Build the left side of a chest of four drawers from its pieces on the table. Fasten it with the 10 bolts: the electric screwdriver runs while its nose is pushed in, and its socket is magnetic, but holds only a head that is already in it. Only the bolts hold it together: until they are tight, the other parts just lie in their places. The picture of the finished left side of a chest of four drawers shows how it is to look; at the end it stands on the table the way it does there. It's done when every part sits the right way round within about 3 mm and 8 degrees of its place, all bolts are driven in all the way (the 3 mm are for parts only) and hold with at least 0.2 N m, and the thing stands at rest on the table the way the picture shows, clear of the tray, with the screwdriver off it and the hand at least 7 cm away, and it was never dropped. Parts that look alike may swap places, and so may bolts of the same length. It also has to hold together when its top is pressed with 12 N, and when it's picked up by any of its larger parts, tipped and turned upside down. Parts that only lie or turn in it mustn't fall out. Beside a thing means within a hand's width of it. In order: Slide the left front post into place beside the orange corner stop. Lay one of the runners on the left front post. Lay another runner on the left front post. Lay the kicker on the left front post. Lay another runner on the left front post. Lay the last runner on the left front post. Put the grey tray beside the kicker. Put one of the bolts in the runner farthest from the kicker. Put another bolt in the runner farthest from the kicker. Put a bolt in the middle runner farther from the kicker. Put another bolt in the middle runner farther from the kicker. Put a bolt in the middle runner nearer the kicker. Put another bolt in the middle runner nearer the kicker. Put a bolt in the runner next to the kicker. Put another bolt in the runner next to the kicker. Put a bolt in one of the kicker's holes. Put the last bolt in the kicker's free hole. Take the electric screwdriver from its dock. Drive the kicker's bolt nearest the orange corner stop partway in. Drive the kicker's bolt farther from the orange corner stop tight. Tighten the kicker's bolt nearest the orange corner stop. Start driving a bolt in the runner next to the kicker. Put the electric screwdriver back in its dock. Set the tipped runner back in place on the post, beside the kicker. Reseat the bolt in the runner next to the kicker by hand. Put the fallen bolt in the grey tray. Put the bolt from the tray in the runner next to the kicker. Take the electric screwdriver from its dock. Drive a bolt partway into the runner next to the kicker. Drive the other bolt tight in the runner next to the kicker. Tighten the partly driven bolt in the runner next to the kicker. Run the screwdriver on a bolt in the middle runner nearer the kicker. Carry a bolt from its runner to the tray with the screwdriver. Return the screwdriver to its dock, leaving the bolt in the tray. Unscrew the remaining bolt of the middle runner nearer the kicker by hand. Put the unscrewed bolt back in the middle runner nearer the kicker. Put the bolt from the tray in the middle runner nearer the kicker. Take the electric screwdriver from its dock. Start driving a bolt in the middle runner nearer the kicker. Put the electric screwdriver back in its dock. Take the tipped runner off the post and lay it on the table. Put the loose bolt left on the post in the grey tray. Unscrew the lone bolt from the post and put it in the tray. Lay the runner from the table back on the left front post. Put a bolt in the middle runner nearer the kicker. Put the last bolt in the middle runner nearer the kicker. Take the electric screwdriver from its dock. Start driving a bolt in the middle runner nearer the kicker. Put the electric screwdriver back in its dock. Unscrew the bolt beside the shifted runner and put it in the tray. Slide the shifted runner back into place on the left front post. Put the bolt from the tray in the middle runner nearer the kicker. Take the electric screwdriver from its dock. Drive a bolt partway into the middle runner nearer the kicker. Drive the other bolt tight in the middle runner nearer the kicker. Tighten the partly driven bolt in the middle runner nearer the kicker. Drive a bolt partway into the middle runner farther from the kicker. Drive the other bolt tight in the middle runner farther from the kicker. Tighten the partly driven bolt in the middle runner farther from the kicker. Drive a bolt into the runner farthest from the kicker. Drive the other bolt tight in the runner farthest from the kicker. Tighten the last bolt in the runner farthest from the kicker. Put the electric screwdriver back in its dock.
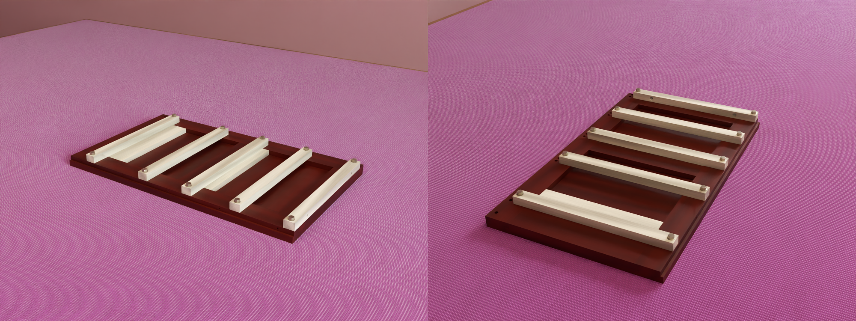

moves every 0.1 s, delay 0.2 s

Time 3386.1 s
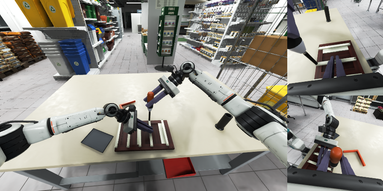C538 R504591348426564480475501597036e590563297 L512625331574568503505498400008e404567283 E496538

R500498500 L500503500
R500496500
R500494500
R500491500
R500489500
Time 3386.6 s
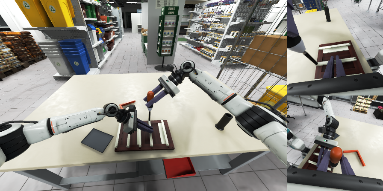C538 R504590347426564480475501597036e590563297 L512625331574567503506498400008e404568282 E496538

R501493500 L500502500
R500495500 L500501500
hold
R500499500
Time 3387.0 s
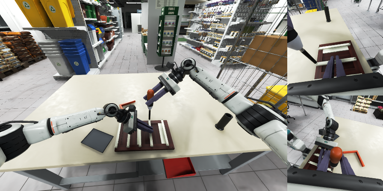C538 R504587347426564480475501597036e590562298 L512625331574568503506498400008e404568282 E496538

hold
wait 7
R502499497
R507498490
R513497481
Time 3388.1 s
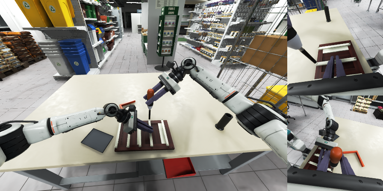C538 R504587347426564480475501597036e590561298 L512625331574568503505498400008e404567282 E496538

R520496471
R523496464500499500500
R520495460
R510496458
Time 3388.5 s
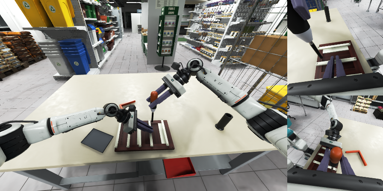C538 R509586339426565481476501597036e599563293 L512625331574568503505498400008e404567282 E496538

R494498457
R482500458
R479501461
R482502468
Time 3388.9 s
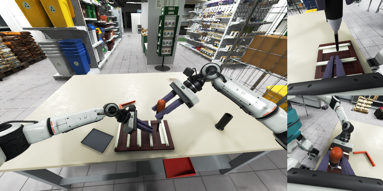C538 R513585322426565481475500597036e611565283 L512625331574568503505498400008e404567282 E496538

R490505482
R496507493
R499506499
R500503500
